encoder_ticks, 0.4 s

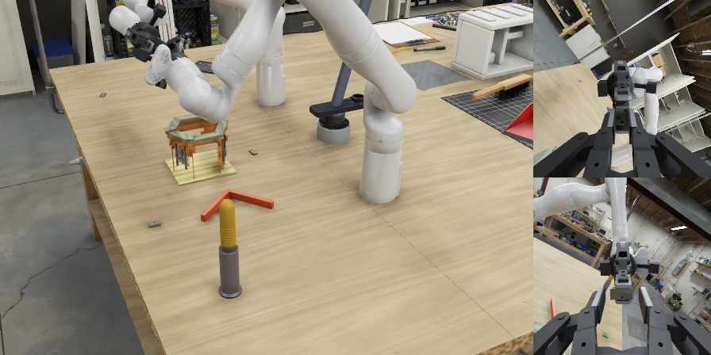R joints -34 60 -58 104 -65 51 169, 508 -18 344, -2 100 5, 87 -1 50, 44. L joints -15 43 -21 104 -82 78 85, 510 27 344, 0 -100 0, -50 0 87, 15. Camera 864 1395 827, -36 -78 -51, -91 42 0
1665,2734,1383,3226,1310,2632,3970,44,1878,2538,1807,3236,1111,2933,3013,15

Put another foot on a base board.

1665,2735,1383,3227,1310,2632,3971,1,1878,2538,1807,3236,1111,2933,3013,0
